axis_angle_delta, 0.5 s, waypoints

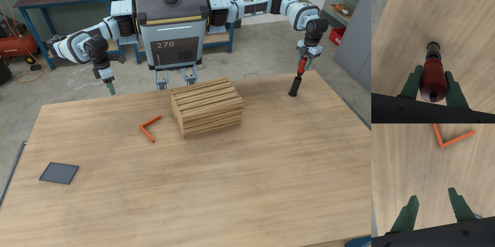R 429 -330 266, -1 0 -100, 94 35 -1, 52. L 340 646 197, 0 0 -100, 94 35 0, 37. Base. Camera 1332 -90 931, -68 7 -73, 15 99 -4

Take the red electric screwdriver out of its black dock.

right position: 0.0 0.0 0.0
left position: 0.5 -1.7 10.5; rotation: -0.01 -0.10 -1.00 1.0; gripper: 0.0
base: 0.0 0.0 0.0
